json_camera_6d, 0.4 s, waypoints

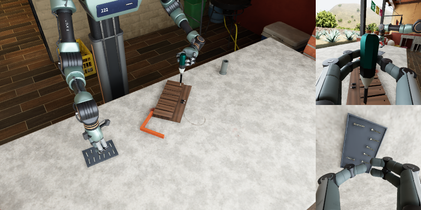R -267 196 1079, 1 76 65, 74 44 -51, 6, tips 0 -12 129, 12 11 130, -12 11 131. L 137 -239 1321, -46 59 -67, -89 -33 31, 27, tips 0 23 145, 12 -21 147, -12 -21 146. Base. Camera 964, 0 -71 -70
{"right": {"position": [-0.267, 0.196, 1.079], "rotation": [0.673, -0.487, 0.557, 0.740, 0.435, -0.513], "gripper": 0.006, "thumb": [0.000, -0.012, 0.129], "index": [0.012, 0.011, 0.130], "middle": [-0.012, 0.011, 0.131]}, "left": {"position": [0.137, -0.239, 1.321], "rotation": [0.035, -0.737, -0.675, -0.890, -0.331, 0.315], "gripper": 0.027, "thumb": [0.000, 0.023, 0.145], "index": [0.012, -0.021, 0.147], "middle": [-0.012, -0.021, 0.146]}, "base": [0.000, 0.000, 0.000]}

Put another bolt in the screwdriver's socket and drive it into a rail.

{"right": {"position": [-0.272, 0.212, 1.086], "rotation": [0.657, -0.475, 0.585, 0.754, 0.430, -0.497], "gripper": 0.006, "thumb": [0.000, -0.012, 0.129], "index": [0.012, 0.011, 0.131], "middle": [-0.012, 0.010, 0.131]}, "left": {"position": [0.137, -0.236, 1.322], "rotation": [0.035, -0.737, -0.675, -0.888, -0.332, 0.317], "gripper": 0.012, "thumb": [0.000, -0.003, 0.134], "index": [0.012, 0.002, 0.138], "middle": [-0.012, -0.001, 0.138]}, "base": [0.000, 0.000, 0.000]}
